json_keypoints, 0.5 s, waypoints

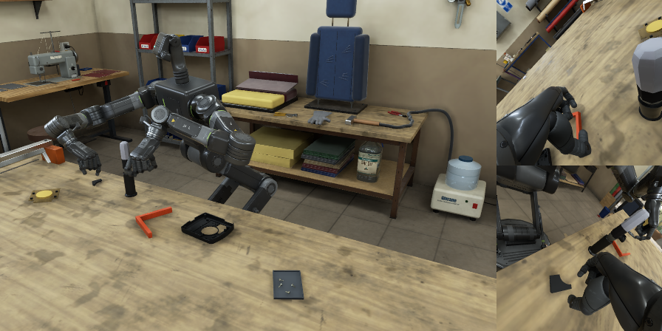R 498 -32 61, 0 0 -100, -62 78 0, 26, tips 15 18 124, 15 74 125, 6 44 74, -10 40 66, -21 39 59. L 412 289 132, 0 0 -100, -99 -17 0, 31, tips 16 -15 108, 16 -79 108, 6 -44 75, -10 -40 66, -21 -39 59. Base. Camera 963 1593 734, -57 -72 -39, -78 63 -2
{"right": {"points": [498.0, -32.0, 180.8, 511.9, -49.7, 60.7, 483.3, -13.8, 60.9], "thumb": [15.4, 18.2, 123.8], "index": [14.9, 74.5, 125.4], "middle": [6.4, 43.8, 74.0], "ring": [-9.9, 40.3, 66.2], "little": [-21.0, 39.0, 59.4]}, "left": {"points": [412.2, 288.7, 252.2, 386.9, 284.6, 132.2, 437.3, 293.3, 132.2], "thumb": [15.9, -15.2, 107.5], "index": [15.7, -78.7, 108.2], "middle": [6.4, -43.9, 74.5], "ring": [-9.6, -40.1, 65.6], "little": [-20.9, -39.3, 59.3]}, "base": [0.0, 0.0, 0.000]}

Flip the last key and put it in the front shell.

{"right": {"points": [497.0, -29.6, 181.5, 511.1, -47.4, 61.5, 482.7, -11.8, 61.5], "thumb": [15.5, 18.3, 123.9], "index": [14.7, 74.3, 125.4], "ring": [-9.9, 40.3, 66.5], "little": [-21.0, 39.1, 59.1]}, "left": {"points": [411.5, 290.7, 251.9, 386.2, 286.6, 132.0, 436.4, 295.3, 131.9], "thumb": [15.6, -15.3, 107.4], "index": [15.6, -78.8, 108.2], "middle": [6.4, -43.9, 74.6], "ring": [-9.6, -40.1, 65.7], "little": [-20.8, -39.3, 59.4]}, "base": [20.5, -44.0, 0.080]}
